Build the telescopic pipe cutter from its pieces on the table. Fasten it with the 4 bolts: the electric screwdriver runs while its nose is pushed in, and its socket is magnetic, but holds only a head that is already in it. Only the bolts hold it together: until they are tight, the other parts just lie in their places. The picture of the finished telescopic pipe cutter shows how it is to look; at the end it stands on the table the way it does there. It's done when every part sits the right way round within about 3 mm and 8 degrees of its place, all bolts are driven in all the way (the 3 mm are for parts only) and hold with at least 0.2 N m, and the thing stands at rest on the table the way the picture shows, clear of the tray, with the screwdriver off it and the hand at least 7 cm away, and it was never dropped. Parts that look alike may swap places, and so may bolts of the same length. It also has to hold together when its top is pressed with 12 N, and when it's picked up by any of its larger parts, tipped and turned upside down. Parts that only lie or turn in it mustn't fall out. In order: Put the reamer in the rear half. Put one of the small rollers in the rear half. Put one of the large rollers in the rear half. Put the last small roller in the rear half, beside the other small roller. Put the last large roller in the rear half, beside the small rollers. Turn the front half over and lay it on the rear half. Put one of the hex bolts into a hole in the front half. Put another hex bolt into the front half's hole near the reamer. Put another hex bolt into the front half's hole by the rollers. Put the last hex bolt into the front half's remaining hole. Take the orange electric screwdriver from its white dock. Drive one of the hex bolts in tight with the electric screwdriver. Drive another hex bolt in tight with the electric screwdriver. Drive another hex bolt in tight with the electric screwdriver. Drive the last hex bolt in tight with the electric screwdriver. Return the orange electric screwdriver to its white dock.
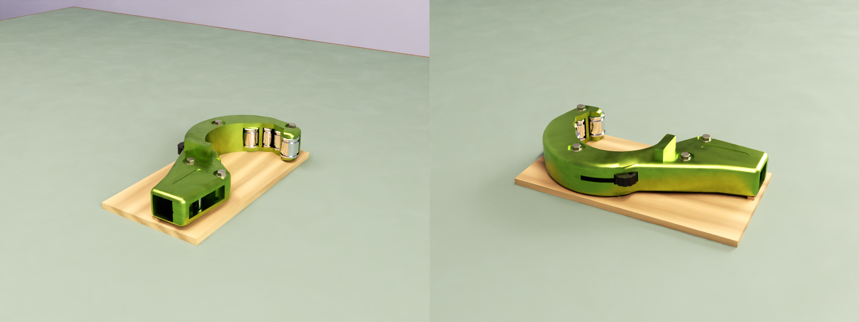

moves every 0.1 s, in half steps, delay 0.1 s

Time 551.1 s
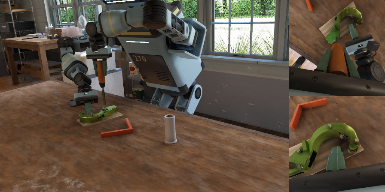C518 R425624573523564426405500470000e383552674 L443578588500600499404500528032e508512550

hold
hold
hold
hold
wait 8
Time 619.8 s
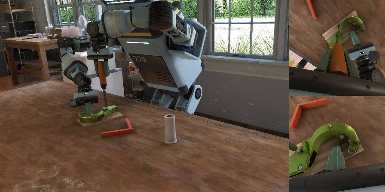C518 R425624573523564426405500470000e383552674 L446578579500600500404500528032e514513547

hold
hold
hold
hold
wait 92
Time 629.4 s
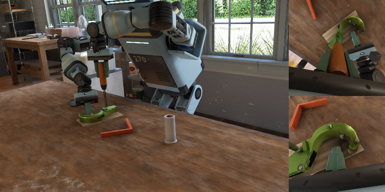C518 R425624573523564426405500470000e383552674 L446579579500600499404500528032e514513546

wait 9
L498502500
L498504500
L498504500
L500504500
L500506500
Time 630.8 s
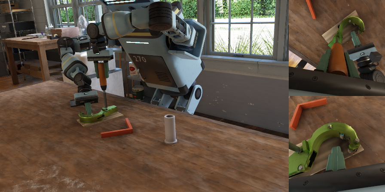C518 R425624573523564426405500470000e383552674 L446579579500600499404500528032e514514546

L500506500
L500504500
L500506500
L498510500
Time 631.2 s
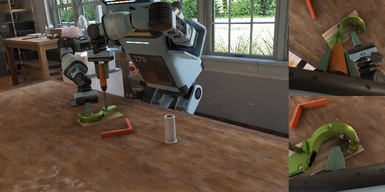C518 R425624573523564426405500470000e383552674 L446580580500600499404500528032e514514546

L498512498
L500512498
L500512498
L498516500
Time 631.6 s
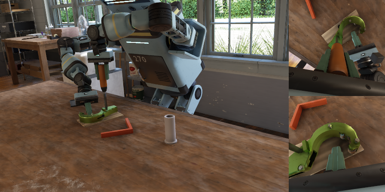C518 R425624573523564426405500470000e383552674 L446581580500600499404500528032e513514546

L498516498
L498514498
hold
hold
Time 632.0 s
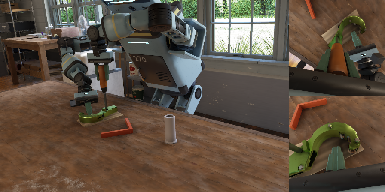C518 R425624573523564426405500470000e383552674 L446582580500600499404501528032e513515546

hold
hold
hold
hold
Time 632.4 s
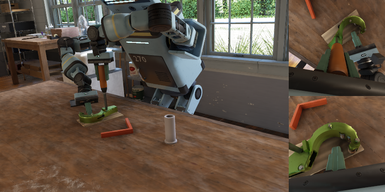C518 R425624573523564426405500470000e383552674 L446582580500600499404501528032e513515546

L498514498
L500514498
hold
L500514498
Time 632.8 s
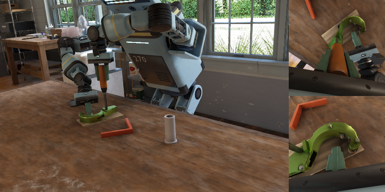C518 R425624573523564426405500470000e383552674 L446582580500600499404500528032e513515546

hold
L500516498
hold
L498516498
